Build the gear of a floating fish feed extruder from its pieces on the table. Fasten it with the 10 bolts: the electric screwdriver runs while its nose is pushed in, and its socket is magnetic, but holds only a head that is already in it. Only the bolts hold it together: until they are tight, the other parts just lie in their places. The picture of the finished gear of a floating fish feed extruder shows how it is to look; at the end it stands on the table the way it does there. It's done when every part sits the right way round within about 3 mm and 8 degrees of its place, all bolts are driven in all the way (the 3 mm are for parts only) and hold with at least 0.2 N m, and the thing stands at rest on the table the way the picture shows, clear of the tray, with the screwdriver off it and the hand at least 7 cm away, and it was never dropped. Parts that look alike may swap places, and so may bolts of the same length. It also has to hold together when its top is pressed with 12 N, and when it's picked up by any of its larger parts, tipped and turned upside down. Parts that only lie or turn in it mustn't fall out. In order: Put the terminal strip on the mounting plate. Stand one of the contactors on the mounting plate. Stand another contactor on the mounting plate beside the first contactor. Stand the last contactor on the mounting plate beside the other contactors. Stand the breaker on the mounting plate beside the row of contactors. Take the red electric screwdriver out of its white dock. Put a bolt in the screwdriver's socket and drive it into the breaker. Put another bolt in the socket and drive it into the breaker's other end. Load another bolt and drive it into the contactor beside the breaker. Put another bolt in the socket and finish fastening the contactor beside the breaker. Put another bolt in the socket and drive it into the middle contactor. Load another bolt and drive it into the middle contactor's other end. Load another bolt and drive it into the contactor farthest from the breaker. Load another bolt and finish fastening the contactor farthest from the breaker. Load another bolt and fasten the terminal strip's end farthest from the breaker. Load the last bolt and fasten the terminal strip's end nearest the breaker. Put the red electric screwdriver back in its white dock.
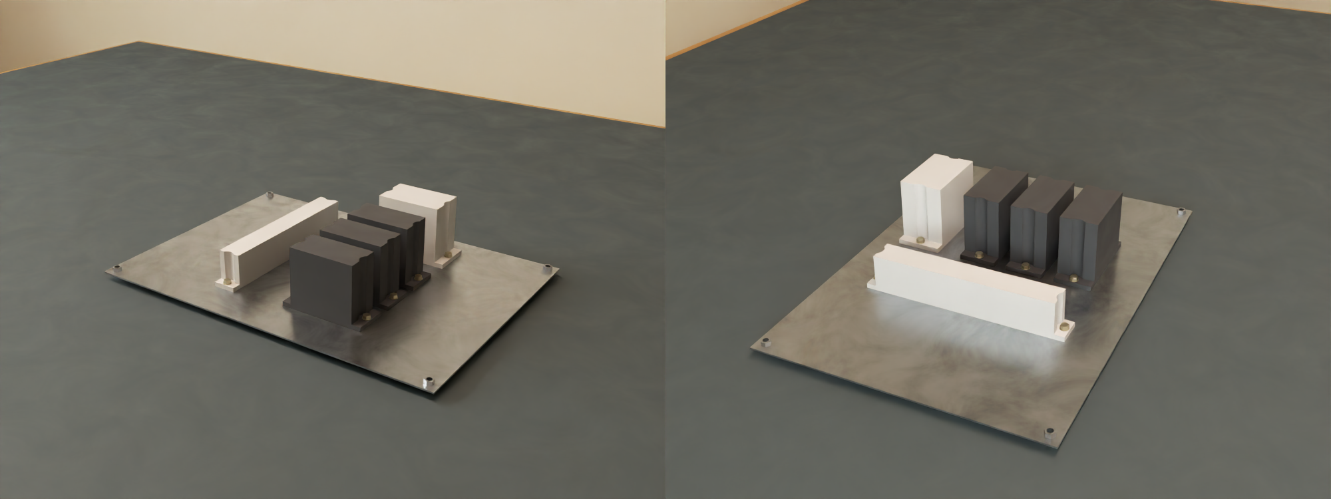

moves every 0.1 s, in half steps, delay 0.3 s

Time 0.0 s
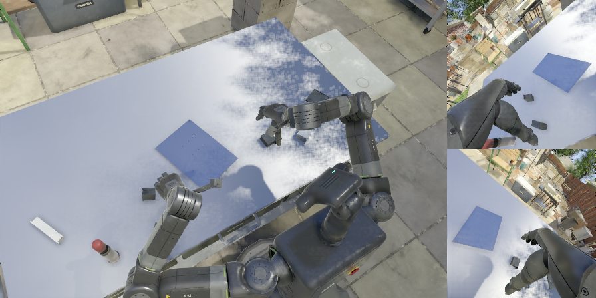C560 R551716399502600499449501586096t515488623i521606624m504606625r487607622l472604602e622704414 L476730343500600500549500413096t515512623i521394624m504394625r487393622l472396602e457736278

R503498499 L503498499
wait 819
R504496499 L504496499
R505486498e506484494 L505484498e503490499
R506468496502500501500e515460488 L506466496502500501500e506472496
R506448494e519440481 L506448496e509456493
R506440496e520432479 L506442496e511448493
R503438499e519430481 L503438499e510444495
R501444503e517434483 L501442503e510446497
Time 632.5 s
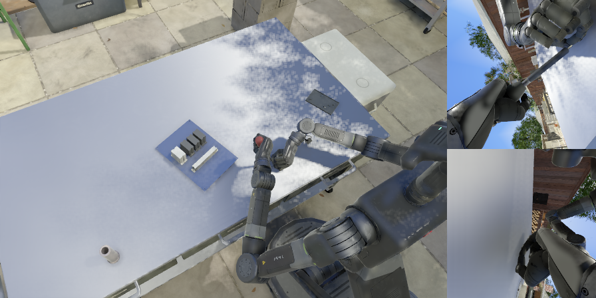C560 R570806414418557492511501401000t518540606i519550607m507545563r490543556l478542551e675775417 L543771424445529579423521439000t535437603i520464571m505466570r491470565l478471564e540775297

R504498499t502514491i503488491r500500501 L490470499e489488502
R515490501500502500500t502514491m500500502 L473452497499496502500
R533478507499504497500t501507495i499495495m499499504r500499504l500500501 L452444498496486505500
R544454513493514495500t501500499i499502499m499500506l501498505 L430448501494476511500
R548434525484530490500t501491501i499511501m500499507r500498507l500499504 L413458501493464514500
R546422533479542486500 L402470502492458518500m501490486
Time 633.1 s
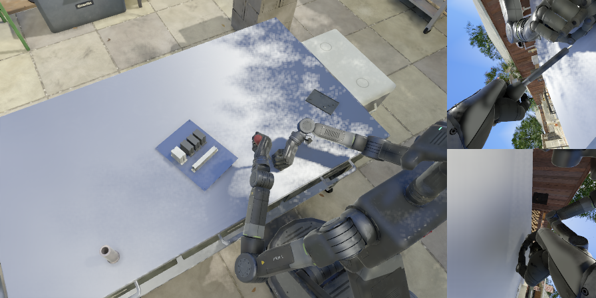C560 R570806414418557492510501401000t517541606i520550607m507545564r490543557l479541552e676775417 L541766424445528578424521439000t535437603i520464571m505465570r491470565l479471564e539774297

R544424539476550483500i499508501m500499504r500499504l500500502e567484521 L396474502492454518500
R545436541474550483500m500500502 L396474502491452520500
R548450544474552483500r500500501l500500502 L395474504491452520500
R549464547474552483500l500500502 L395474504491452520500
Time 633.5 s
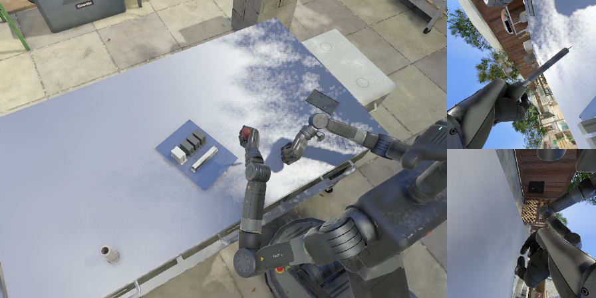C560 R579795419421562502492493401001t518535606i519559607m507544572r490540564l479540556e688774420 L524758424427525564437512423000t535437603i520464571m505465570r491470565l479471564e538774303

R549480549474552483500 L395474504491452520500i501493485
R548488551474552483500l500499501 L395474504491452520500
R549494549474552483500 L394478505491454520500m500490486
R547494548474552483500 L407496506492460516500
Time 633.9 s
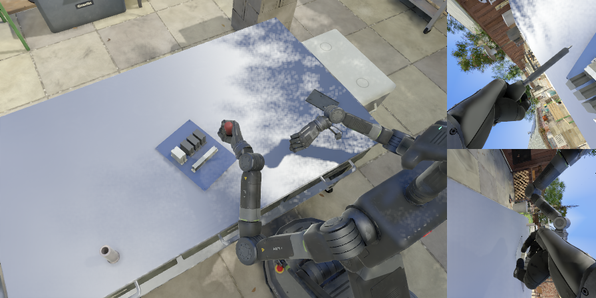C560 R588785429433573516457480412005t518532607i518562608m507543574r490540566l479540559e700771423 L502753423408517536463500407000t535437603i520464571m506465570r491470565l479471564e541776315

R544496545475552481500 L436530507494474511500
R541494542475554481500 L463556510498486506500r499489490
R537496538477552481500 L482568510
R536496538476552483500 L491560507m499490486
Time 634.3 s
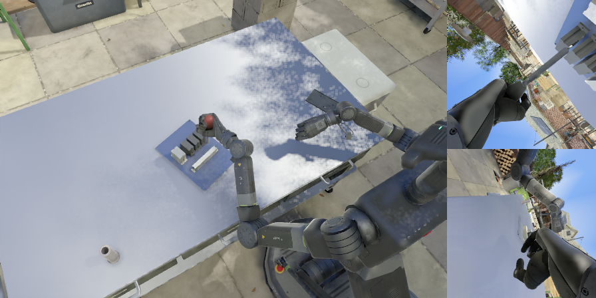C560 R598784439450583523427473437006t518532607i518562608m507543574r490540566l478539560e710768423 L481750423400505506494492401000t535437603i520464571m506465570r491470565l479471564e542774328

R532496537474552483500 L497540503
R530496534476554483500 L500518500
R529496533478554484500 Li500493485
R530496534479556486500
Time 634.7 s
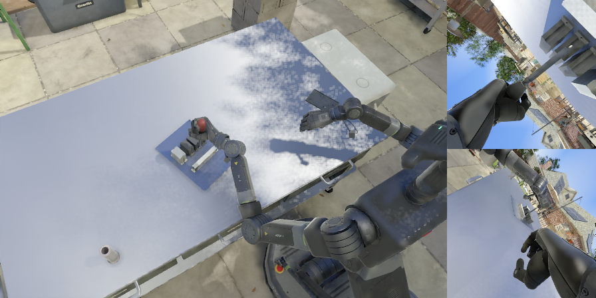C560 R607784447469592523407476472006t518532607i518562608m507543574r490540566l478539560e715765424 L475761425400502499501491400000t535437603i520464571m506465570r491470565l479471564e546777331

R532496537479556488500
R534498535482558492500 Lr499488491l499489483
R534498535485558495500
R535498533487560495500
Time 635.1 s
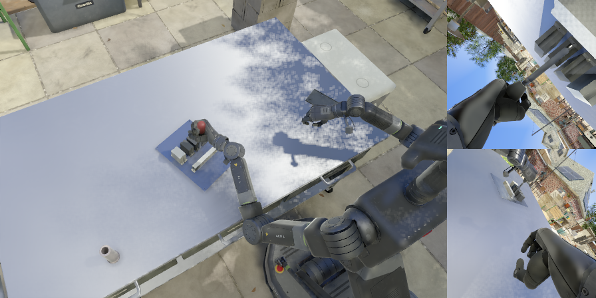C560 R613784454487598515402485511006t518532607i518562608m507543574r490540566l478539560e714765424 L475764425400502499500491400000t535437603i519464571m505465570r491470565l479471564e547777331

R532496535488560498500 L501496498i501493485
R534498535492560499500 Lm500490486
R538498537494558500500
R542498538494560500500
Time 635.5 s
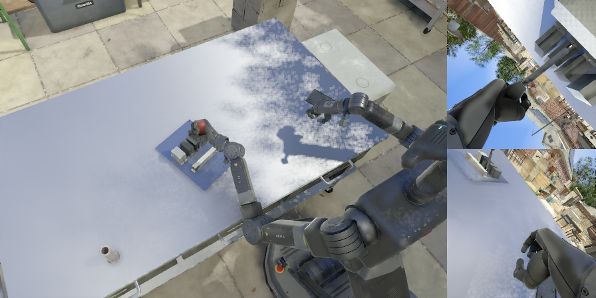C560 R620784461495600507414493550006t518532607i518562608m507543574r490540566l478539560e714766424 L475764425400502500500491400000t535437603i519464571m505465570r491470565l478471564e547777331

R542498542496560501500
R542498542497560501500
R546498546499560502500
R549498547501560504500
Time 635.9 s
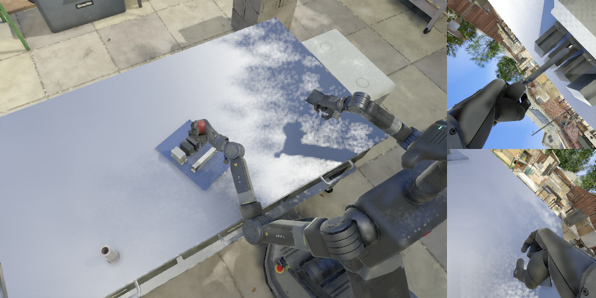C560 R628784468497600502441496581006t518532607i518562608m507543574r490540566l478539560e713768422 L475764425400502500500491400000t535437603i519464571m505465570r491470565l478471564e547777331

R549502547501560504500
R550506545501560503500
R548514544501560503500 Li502493485m501490486l499488483
R547522546501560503500
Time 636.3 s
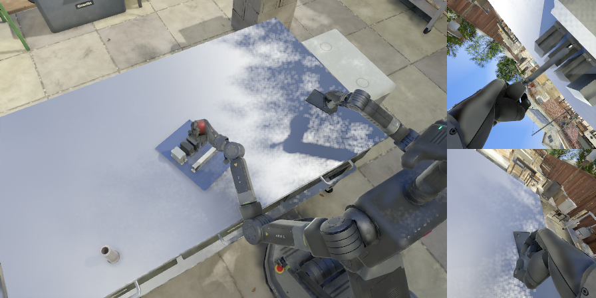C560 R637785477496600502478497598006t518532607i518562608m507543574r490540566l478539560e710769422 L475764425400502500500491400000t535437603i519464571m505465570r491470565l478471564e547777331

R546536546501560503500
R541542540501554503500 Lr498489490
R535542533501546503500e479506499
R526532524502534501500
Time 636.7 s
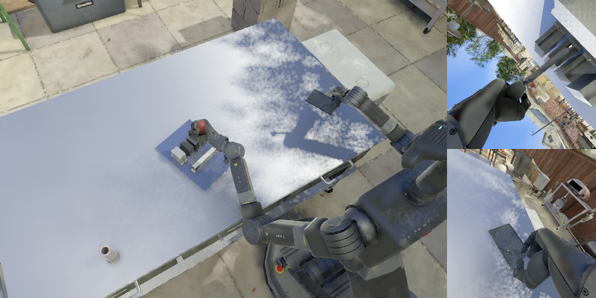C560 R646788486494600504520497598006t518532607i518562608m507543574r490540566l478539560e706771421 L475764425400502500500491400000t535437603i520464571m506465570r491470565l479471564e547777331

Li501493485m500490486
R506502502500506500500
hold
R501498498 Lm499490486
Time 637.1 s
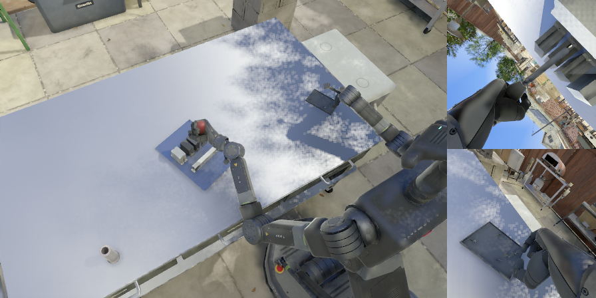C560 R653796493494600506550497586006t518532607i518562608m507543574r490540566l478539560e702772421 L475764425400502500500491400000t535437603i520464571m506465570r491470565l479471564e547777331

hold
hold
hold
hold
